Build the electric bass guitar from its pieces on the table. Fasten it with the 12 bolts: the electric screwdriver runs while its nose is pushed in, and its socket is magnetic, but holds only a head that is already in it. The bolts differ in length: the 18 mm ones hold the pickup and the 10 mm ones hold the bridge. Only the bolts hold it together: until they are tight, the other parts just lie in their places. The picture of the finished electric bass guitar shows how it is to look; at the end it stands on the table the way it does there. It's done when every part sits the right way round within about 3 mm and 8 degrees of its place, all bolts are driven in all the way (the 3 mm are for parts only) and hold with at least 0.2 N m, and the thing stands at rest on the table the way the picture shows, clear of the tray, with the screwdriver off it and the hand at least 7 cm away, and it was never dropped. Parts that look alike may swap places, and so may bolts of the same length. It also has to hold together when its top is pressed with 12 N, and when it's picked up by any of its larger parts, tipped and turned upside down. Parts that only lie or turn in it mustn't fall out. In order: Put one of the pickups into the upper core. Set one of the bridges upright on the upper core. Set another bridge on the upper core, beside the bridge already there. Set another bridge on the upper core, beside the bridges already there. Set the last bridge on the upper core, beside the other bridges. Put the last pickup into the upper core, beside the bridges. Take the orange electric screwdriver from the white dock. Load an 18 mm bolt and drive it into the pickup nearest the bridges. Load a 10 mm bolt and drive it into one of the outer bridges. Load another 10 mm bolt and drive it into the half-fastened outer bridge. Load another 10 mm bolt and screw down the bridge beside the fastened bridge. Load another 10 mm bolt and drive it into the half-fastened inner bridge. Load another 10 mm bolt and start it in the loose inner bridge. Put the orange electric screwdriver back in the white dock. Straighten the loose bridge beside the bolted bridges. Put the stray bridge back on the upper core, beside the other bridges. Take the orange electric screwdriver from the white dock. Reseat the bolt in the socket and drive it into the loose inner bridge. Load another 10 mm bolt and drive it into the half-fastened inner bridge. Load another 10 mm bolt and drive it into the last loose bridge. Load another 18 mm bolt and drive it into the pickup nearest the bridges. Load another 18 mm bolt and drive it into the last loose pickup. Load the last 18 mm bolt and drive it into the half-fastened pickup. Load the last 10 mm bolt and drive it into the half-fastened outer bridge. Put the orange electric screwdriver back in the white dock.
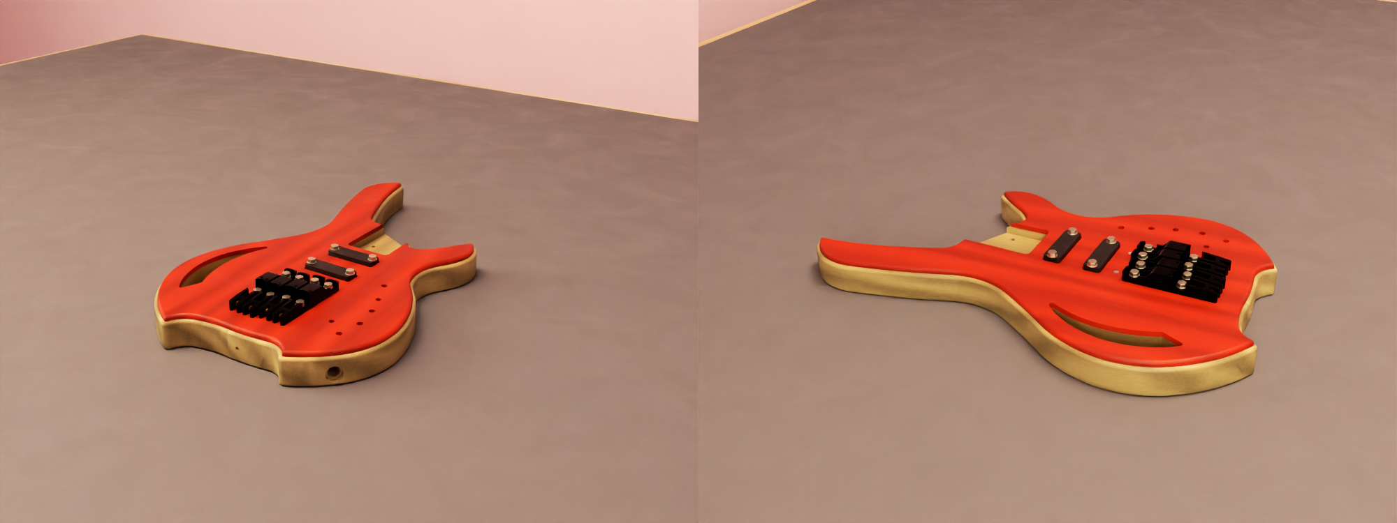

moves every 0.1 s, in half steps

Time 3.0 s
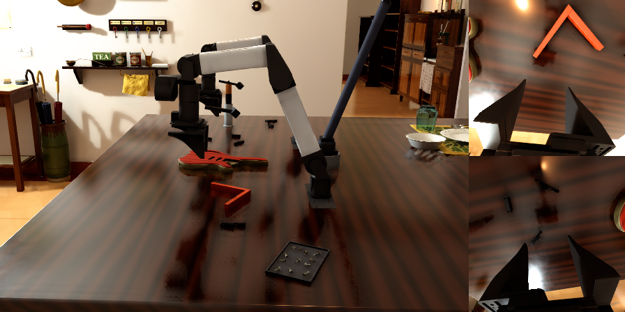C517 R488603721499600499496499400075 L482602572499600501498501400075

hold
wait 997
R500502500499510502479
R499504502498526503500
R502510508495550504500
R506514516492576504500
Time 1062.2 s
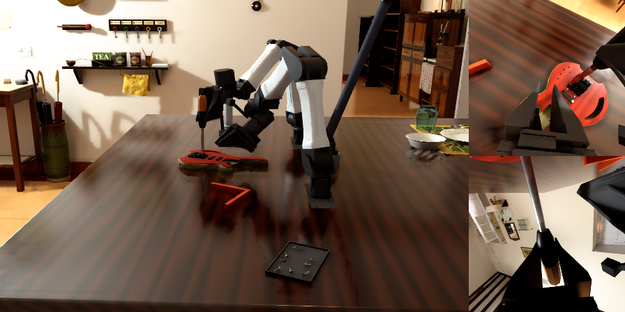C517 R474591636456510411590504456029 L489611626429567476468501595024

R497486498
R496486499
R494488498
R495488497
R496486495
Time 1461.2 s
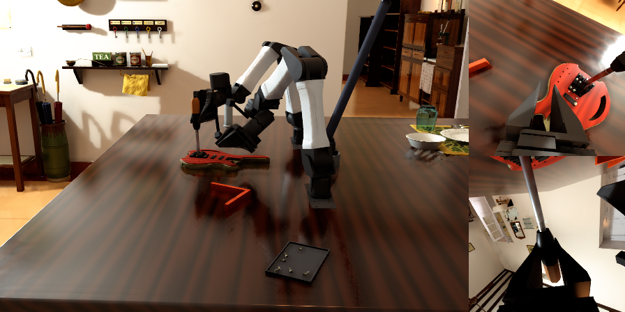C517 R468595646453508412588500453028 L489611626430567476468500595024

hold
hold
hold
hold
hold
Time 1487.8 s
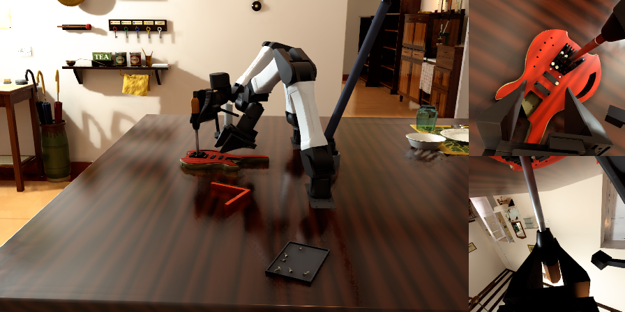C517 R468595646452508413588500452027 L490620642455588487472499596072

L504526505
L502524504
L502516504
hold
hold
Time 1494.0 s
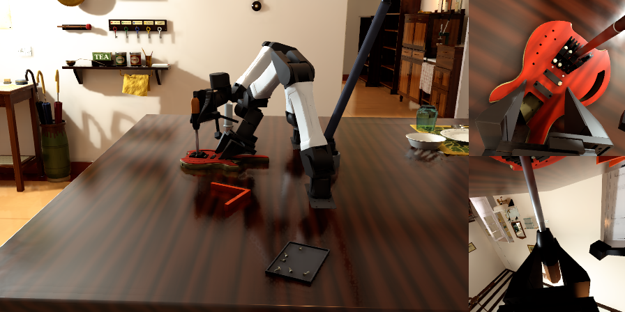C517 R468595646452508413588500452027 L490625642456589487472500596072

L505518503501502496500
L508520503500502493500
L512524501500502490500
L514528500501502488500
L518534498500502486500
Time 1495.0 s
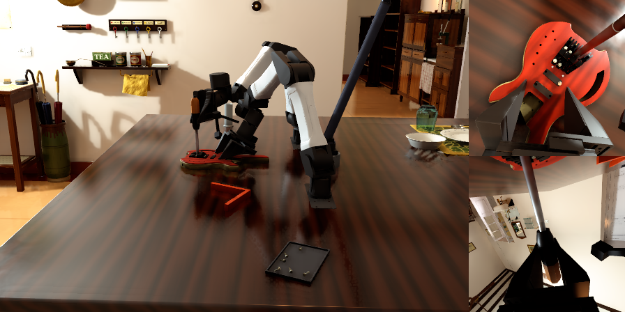C517 R468595646452508413588500452027 L490626642456589487472500596072

L528544495
hold
hold
hold
hold
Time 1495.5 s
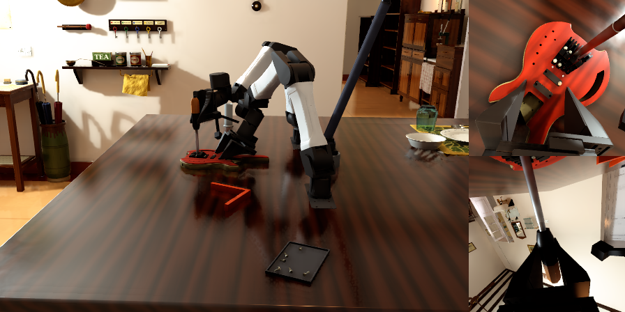C517 R468595646452508413588500452027 L490626642456589487472500596072

hold
hold
hold
hold
hold
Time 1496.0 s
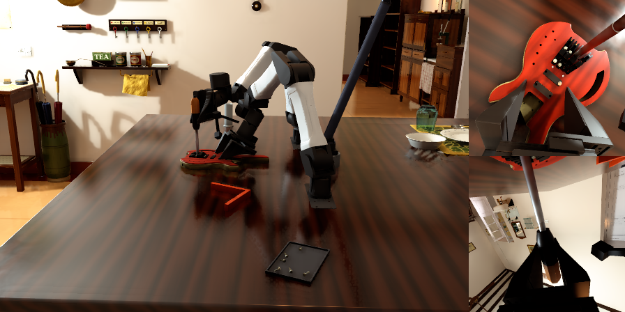C517 R468595646452508413588500452027 L490626642456589487472500596072

hold
hold
hold
hold
hold
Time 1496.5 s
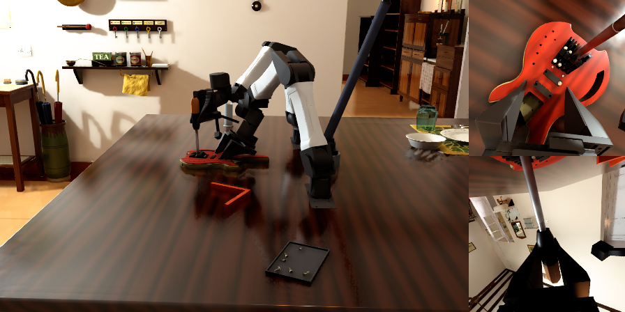C517 R468595646452508413588500452027 L490626642456589487472500596072

hold
hold
hold
hold
hold
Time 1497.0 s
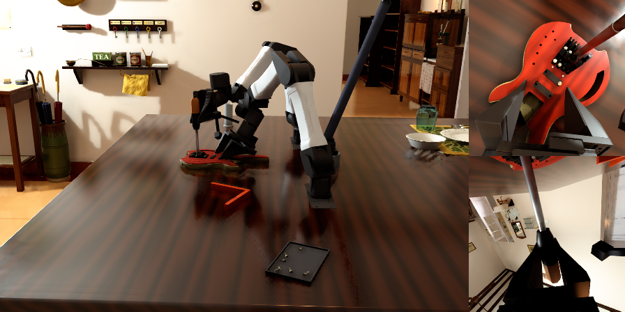C517 R468595646452508413588500452027 L490626642455589487472500596072

hold
hold
hold
hold
hold
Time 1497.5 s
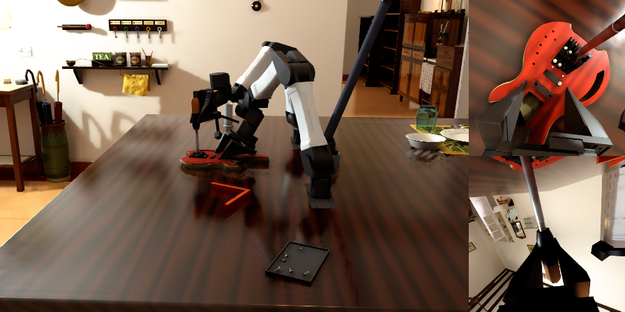C517 R468595646452508413588500452027 L490626642455589487472500596072

hold
hold
hold
hold
hold
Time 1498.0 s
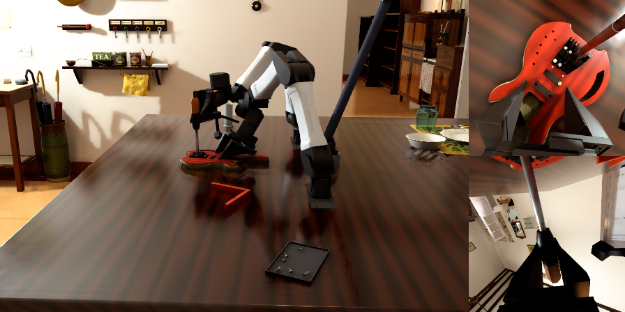C517 R468595646452508413588500452027 L490626642455589487472500596072

hold
hold
hold
hold
hold
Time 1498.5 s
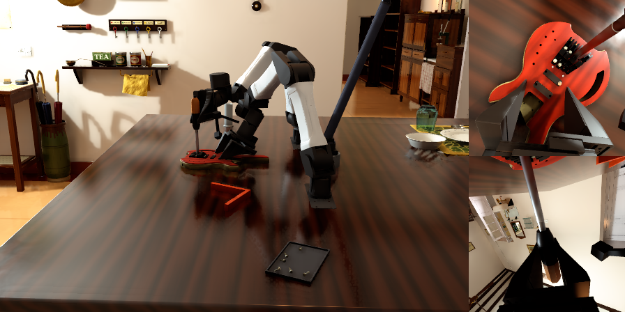C517 R468595646452508412588500452027 L490626642455589487472500596072

hold
hold
hold
hold
hold
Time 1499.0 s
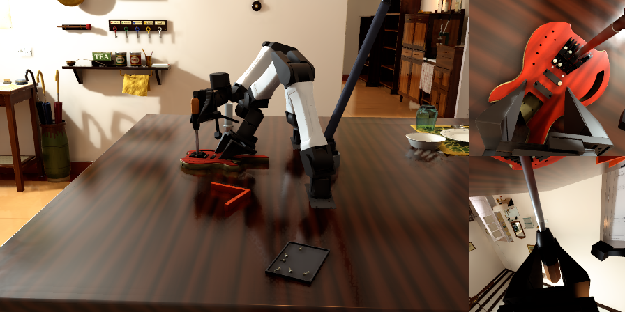C517 R468595646452508413588500452027 L490626642455589487472500596072

hold
hold
hold
hold
hold
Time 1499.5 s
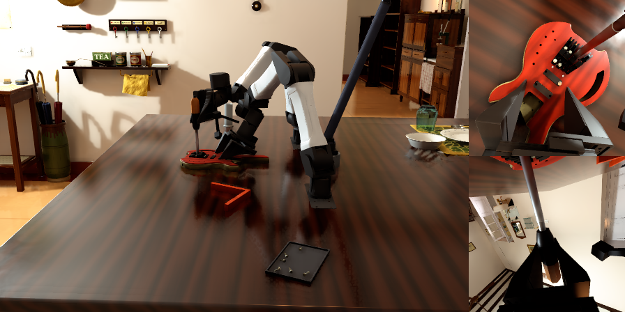C517 R468595646452508413588500452027 L490626642455589487472500596072

hold
hold
hold
hold
hold
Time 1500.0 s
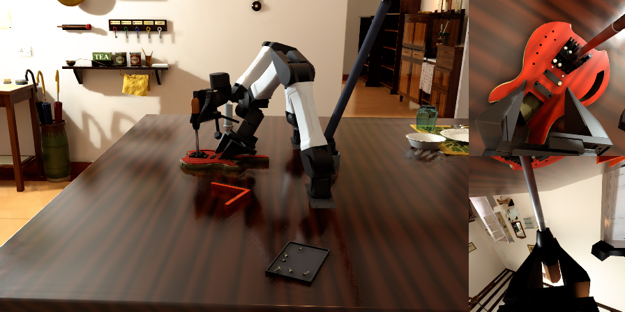C517 R468595646452508413588500452027 L490626642455589487472500596072

hold
hold
hold
hold
hold
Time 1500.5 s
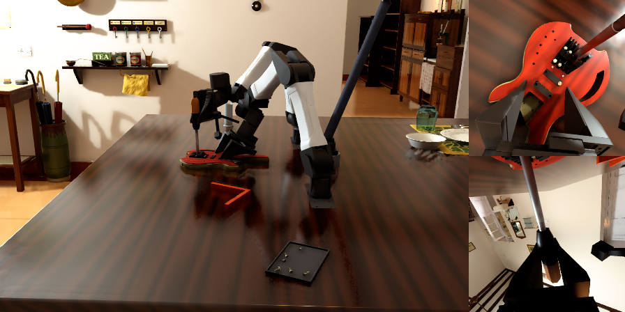C517 R468595646452508413588500452027 L490626642455589487472500596072

hold
hold
hold
hold
hold
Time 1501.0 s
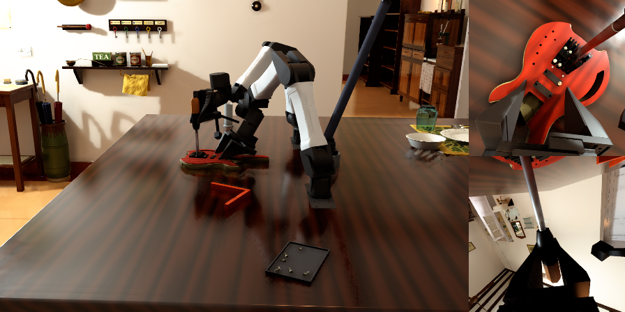C517 R468594646452508412588500452027 L490626642455588487472500596072

hold
hold
hold
hold
hold
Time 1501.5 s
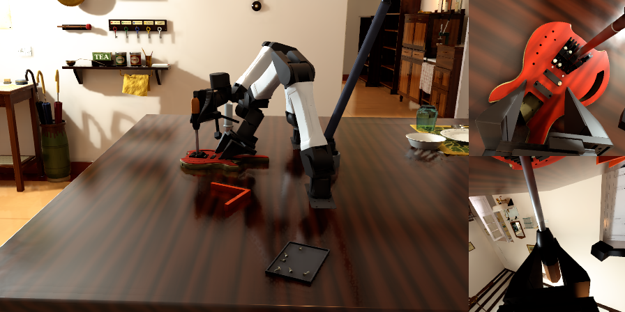C517 R468594646452508412588501452027 L490626642455588487472500596072

hold
hold
hold
hold
hold
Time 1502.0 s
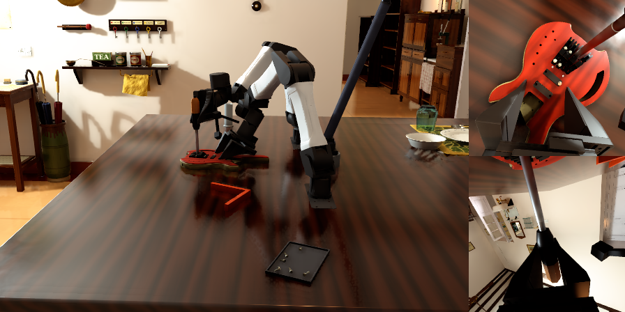C517 R468594646452508412588500452027 L490626642455588487472500596072

hold
hold
hold
hold
hold
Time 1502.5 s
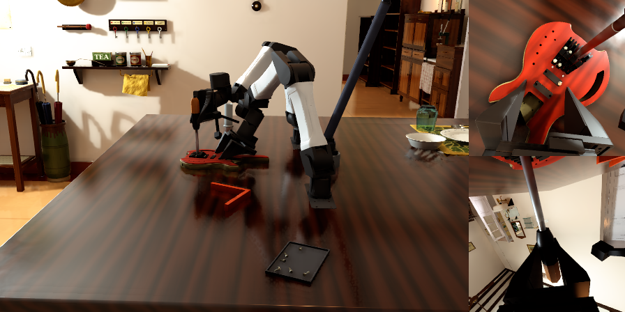C517 R468594646452508413588500452027 L490626642455588487472500596072

hold
hold
hold
hold
hold
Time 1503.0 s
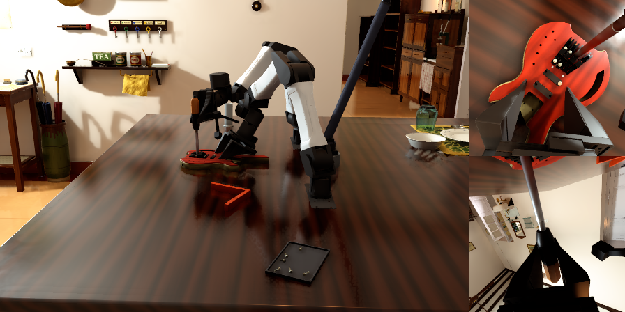C517 R468594646452508412588500452027 L490626642455588487472500596072

hold
hold
hold
hold
hold
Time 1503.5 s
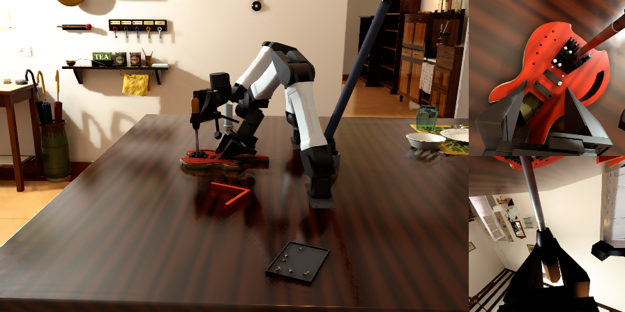C517 R468594646452508412588500452027 L490626642455588487472500596072

hold
hold
hold
hold
hold
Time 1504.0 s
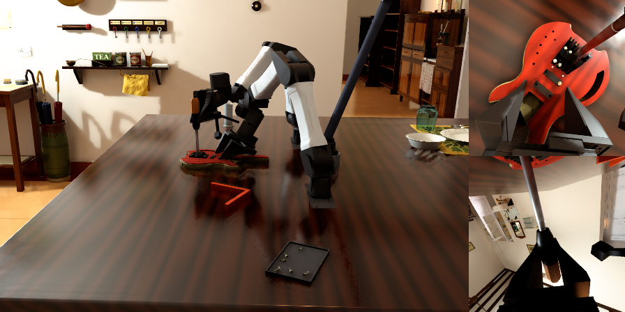C517 R468594646452508412588501452027 L490626642455588487472500596072

hold
hold
hold
hold
hold
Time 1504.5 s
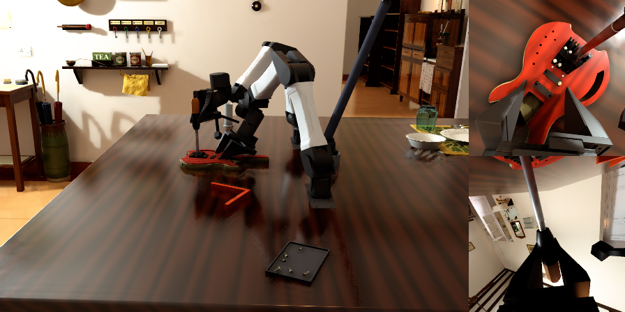C517 R468594646452508412588501452027 L490626642455588487472500596072

hold
hold
hold
hold
hold
